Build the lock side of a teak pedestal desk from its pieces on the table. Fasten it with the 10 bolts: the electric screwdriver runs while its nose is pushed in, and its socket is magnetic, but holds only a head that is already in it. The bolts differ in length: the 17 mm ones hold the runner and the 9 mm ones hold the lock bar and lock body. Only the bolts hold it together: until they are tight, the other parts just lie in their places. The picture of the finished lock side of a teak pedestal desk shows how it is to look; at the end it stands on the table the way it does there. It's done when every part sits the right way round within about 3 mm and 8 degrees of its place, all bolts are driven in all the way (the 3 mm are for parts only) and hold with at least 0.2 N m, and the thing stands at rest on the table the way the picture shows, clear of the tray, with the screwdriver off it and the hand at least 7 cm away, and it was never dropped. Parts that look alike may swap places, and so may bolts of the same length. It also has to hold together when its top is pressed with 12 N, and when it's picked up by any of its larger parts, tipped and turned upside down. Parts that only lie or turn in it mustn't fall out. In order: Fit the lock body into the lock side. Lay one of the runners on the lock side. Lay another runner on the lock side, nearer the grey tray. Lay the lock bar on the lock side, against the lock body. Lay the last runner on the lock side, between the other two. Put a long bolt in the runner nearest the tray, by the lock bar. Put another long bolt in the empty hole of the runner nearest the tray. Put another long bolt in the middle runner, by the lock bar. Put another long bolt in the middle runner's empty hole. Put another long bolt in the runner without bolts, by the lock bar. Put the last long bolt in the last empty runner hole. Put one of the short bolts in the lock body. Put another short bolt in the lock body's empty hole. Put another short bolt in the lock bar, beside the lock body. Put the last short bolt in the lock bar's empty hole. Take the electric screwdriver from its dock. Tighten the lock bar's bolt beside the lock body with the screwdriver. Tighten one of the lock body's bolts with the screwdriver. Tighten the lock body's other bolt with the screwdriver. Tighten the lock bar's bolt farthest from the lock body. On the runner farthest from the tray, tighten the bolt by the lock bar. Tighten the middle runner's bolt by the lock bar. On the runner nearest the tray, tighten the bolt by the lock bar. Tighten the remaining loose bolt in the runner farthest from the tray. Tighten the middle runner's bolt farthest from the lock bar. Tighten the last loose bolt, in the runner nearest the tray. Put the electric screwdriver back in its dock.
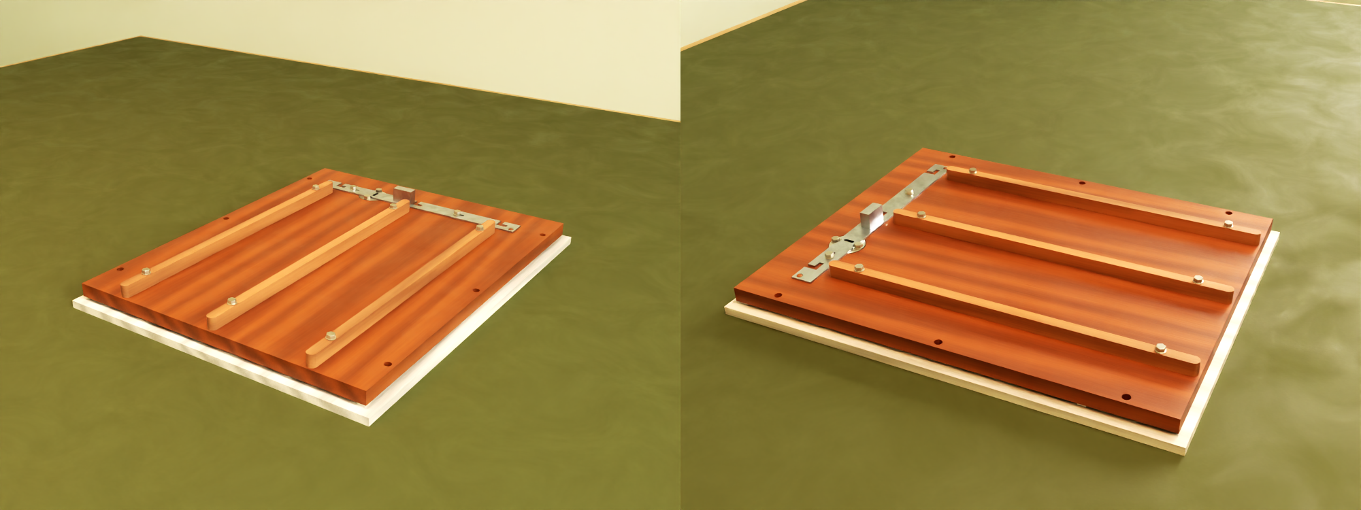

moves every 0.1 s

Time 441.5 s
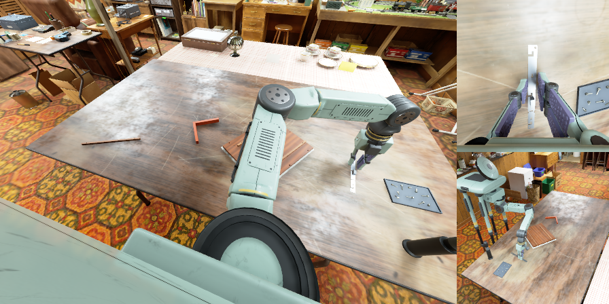C553 R629628337513599494590486459024e529563337 E519553

R501503499508500516500
R500502499505500511500
hold
R500500501501500501500
hold
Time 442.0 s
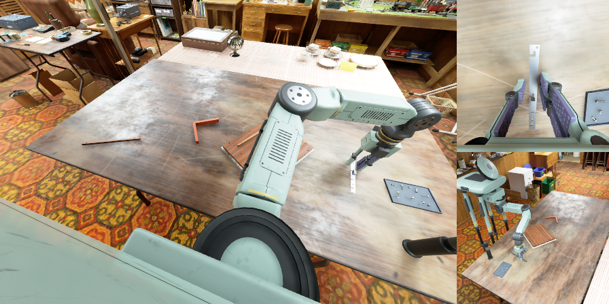C553 R629629337499600500591500458027e539559333 E519553

hold
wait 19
R500499500
R500496499
R499492498500500500492
R497488494
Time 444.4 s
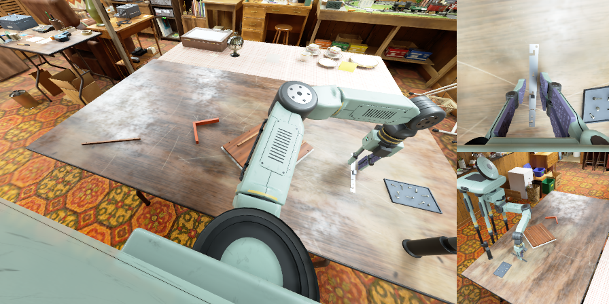C553 R629626336500600500591500458023e539558333 E519553

R495485489
R492486483500501500500
R491489482
R492493484500501500500
R495497488
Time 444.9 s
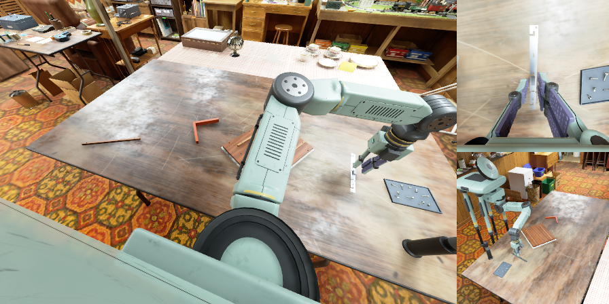C553 R625620328500600501590500457019e535554333 E519553

R497499494
R499500499
R500500500
hold
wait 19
R500505500
